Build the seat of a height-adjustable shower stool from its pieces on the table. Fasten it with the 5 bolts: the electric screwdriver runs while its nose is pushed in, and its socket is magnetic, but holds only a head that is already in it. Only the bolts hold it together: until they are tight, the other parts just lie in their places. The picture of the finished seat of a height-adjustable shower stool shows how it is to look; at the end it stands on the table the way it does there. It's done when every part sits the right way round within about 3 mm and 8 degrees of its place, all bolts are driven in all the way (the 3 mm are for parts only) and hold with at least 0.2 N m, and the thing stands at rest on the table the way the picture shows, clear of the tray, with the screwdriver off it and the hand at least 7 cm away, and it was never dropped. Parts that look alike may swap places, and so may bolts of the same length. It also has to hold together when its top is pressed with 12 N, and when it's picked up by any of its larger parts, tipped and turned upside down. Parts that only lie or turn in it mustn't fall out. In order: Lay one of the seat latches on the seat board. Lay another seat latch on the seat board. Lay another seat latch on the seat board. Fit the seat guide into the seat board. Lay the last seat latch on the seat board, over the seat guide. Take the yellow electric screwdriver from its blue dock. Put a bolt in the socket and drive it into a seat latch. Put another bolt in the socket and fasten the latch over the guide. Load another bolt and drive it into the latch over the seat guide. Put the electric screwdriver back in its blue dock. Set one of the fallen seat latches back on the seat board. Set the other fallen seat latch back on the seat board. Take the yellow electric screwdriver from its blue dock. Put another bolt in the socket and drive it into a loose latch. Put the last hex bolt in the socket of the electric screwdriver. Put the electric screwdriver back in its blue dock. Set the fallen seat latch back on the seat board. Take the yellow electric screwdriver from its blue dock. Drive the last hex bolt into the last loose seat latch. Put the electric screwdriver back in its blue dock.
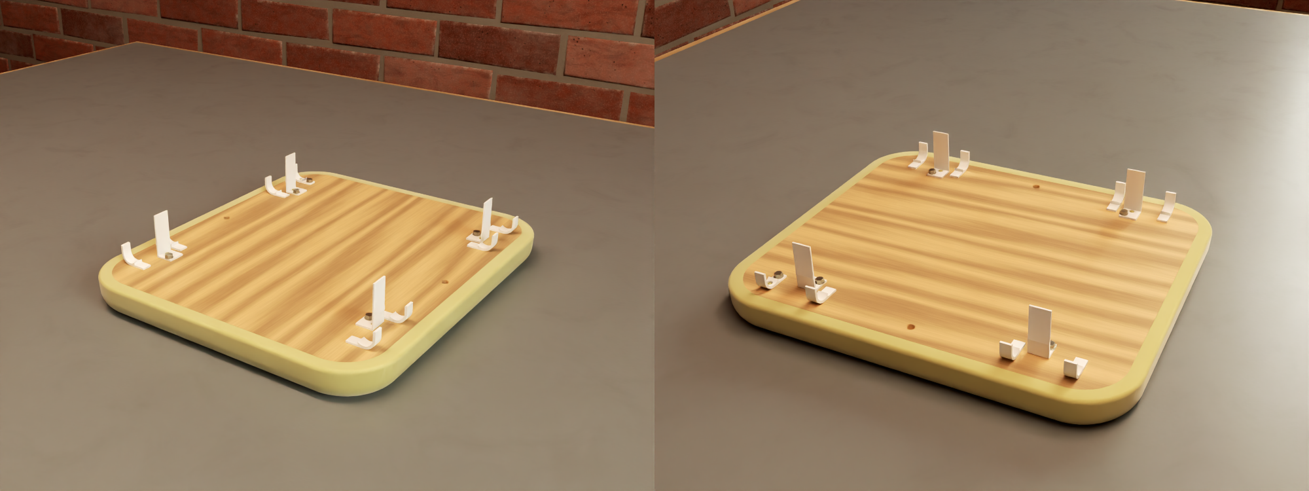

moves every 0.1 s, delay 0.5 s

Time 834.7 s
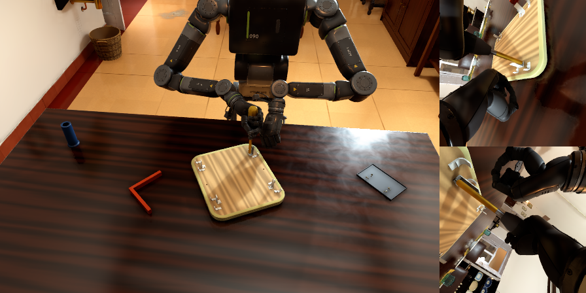C542 R525691470490506401599510490000t517558617i526547622m505542619r490539574l479537570e444690564 L550723491528594479559501581000t518460606i520450607m507456568r490458560l479460554e630674520

R499505500
R499504500
R499504500i494490495
R499505500
hold
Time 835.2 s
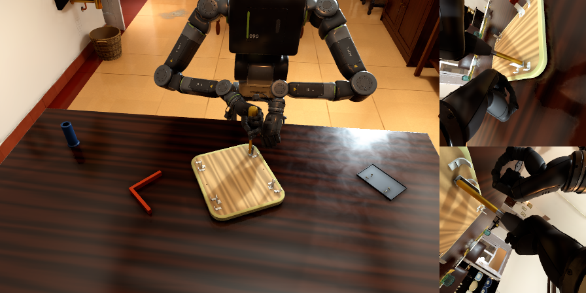C542 R525691470490506401599510490000t517558617i526547622m505542619r490539574l479537570e444690564 L550723492528594479559501581000t518460606i520450607m507456568r490458560l479460554e630674520

R500504500
R500505500
Rt506508496
hold
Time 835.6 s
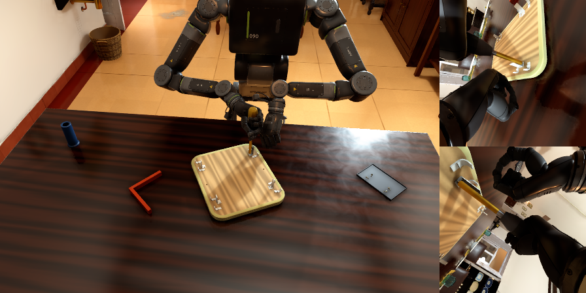C542 R525692470490507401599510491000t517558617i525547622m505542619r490539574l479537570e444690564 L550723492528594479559501581000t518460606i520450607m507456568r490458560l479460554e630674520

R499505501
hold
R499505500
hold
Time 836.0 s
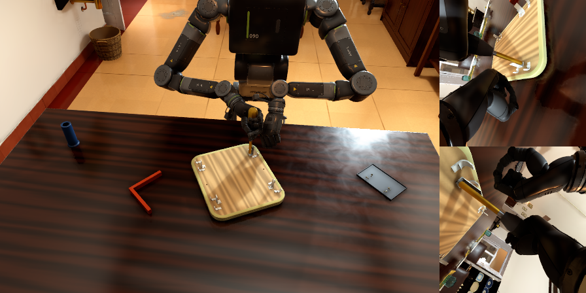C542 R525692470490507401599510491000t517558617i525547622m505542619r490539574l479537570e444690563 L550723492528594479559501581000t518460606i520450607m507456568r490458560l479460554e630674520

R500506500
hold
hold
R499505501
